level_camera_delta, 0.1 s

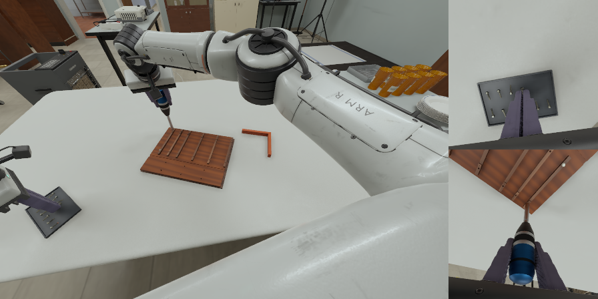R -237 329 515, -15 86 49, -96 0 -29, 37. L -529 466 160, 0 100 0, 83 0 -56, 2. Base. Head -20 50. Camera 491, 0 77 64, 100 0 0

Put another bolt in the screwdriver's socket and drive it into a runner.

R500500500500500500490 L500497500500500500498 B500500500
